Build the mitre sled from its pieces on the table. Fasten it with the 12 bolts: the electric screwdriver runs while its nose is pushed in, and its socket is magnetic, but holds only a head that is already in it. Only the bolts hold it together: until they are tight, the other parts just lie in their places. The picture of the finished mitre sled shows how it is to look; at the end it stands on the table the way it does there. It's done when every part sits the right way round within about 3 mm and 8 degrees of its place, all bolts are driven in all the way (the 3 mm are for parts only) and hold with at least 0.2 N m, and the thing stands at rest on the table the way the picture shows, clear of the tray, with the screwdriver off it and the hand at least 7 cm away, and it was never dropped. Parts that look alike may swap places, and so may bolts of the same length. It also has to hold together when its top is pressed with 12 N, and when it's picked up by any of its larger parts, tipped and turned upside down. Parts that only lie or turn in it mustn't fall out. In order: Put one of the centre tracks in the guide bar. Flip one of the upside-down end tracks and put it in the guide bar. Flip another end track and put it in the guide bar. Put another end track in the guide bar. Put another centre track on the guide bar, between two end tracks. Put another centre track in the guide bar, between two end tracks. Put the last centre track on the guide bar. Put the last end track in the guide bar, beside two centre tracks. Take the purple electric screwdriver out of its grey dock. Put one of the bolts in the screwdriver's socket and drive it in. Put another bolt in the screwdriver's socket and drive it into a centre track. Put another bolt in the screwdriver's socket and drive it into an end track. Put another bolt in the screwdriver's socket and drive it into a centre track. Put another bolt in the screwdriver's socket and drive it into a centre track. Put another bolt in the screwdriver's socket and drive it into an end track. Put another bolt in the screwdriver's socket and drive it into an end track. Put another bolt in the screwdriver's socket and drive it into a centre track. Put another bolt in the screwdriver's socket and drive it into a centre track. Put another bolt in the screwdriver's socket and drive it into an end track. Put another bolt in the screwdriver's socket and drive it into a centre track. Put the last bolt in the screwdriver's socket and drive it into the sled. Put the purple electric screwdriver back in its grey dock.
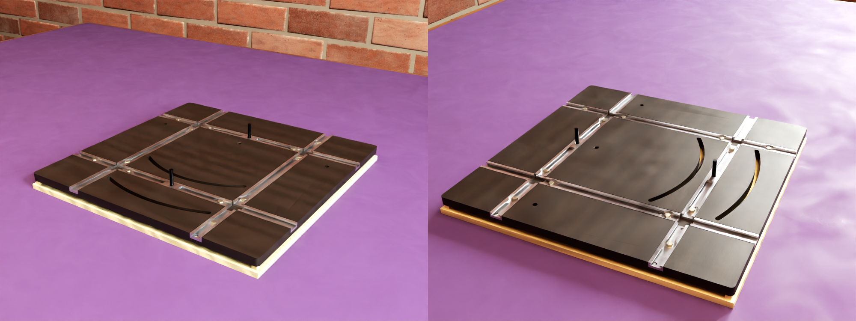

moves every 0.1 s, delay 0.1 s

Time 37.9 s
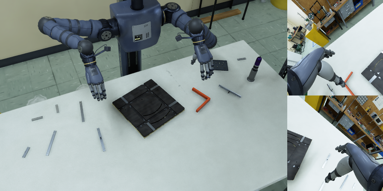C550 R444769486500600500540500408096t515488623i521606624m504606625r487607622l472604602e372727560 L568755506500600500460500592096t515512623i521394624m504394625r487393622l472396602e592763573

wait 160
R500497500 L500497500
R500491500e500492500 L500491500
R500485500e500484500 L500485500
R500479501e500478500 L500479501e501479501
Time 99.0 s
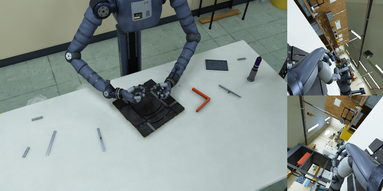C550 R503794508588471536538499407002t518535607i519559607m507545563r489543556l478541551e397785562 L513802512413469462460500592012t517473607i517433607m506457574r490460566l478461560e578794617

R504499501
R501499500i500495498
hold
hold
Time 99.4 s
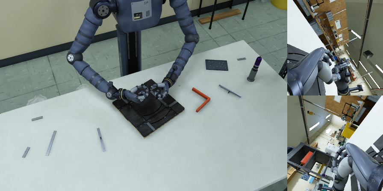C550 R505794509587470538540500408002t518535607i518559607m507545563r489543556l478541551e397785562 L511802511413469462460500592012t517473607i517433607m506457574r490460566l478461560e577794617

hold
hold
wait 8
L498499500499500501500
L496498498498499502500
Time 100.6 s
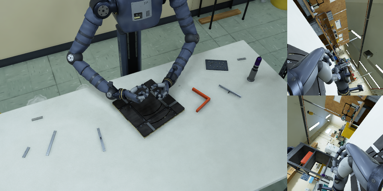C550 R505794509588470538539500408002t518535607i518559607m507545563r489543556l478541551e397785562 L511802511413468462460500592012t517473607i517433607m506457574r490460566l478461560e576794617

L492498496497498504500
Rt502507496 L488498495496497507500
L486497494496497507500
L487496494497497505500
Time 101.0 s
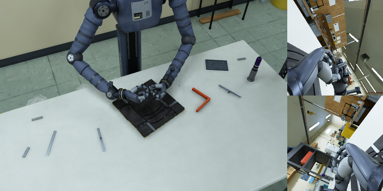C550 R505794509588470538539500408002t519535607i518559607m507545563r489543556l478541551e397785562 L506800509418459461456501590012t517473607i517433607m506457574r490460566l478461560e569796614

L490496495498498503500
Rt500507496 L493496496
L495497497
L497498498
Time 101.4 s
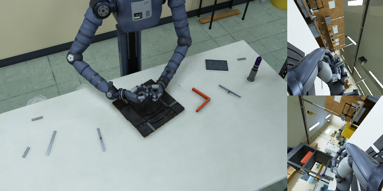C550 R505794509588470538539500408002t519535607i518559607m507545563r489543556l478541551e397785562 L503799507419456460455502589012t517473607i517433607m506457574r490460566l478461560e564797612

hold
hold
Lt501499500
Li500501500
Lt501497499i501503499m500500499r500500499l501500499
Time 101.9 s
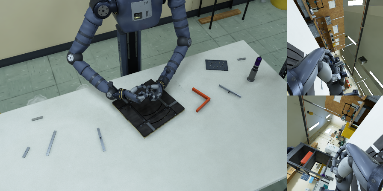C550 R505794509587470538539500408002t519535607i518559607m507545563r489543556l478541551e397785562 L503798507419456460455502589012t517472607i517433607m506457574r490460566l478461560e564797612

Lt501494498i501505498m500500497r500500497l501500497
Lt501494497i501505498m500500497
Lt500494498i500504499m500500497r500500497l501500497
Lt500496499i500503500m500500497r500500497l501500497
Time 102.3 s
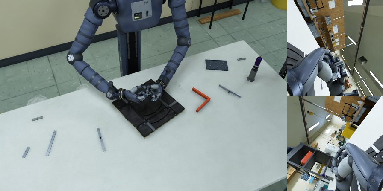C550 R505794508588470538539500408002t518535606i518559607m507545563r489543556l478541551e397785562 L502798507419456460455502589005t518468605i519438606m506457571r490460563l479461557e564797612

Rt501506497 Lm500500497r500500497
Lt500497499i500503499m500500497r500500497l500500498
Lt500496499i500504499m500500497r500500497l500500498
Lt500495499m500500497l500500498
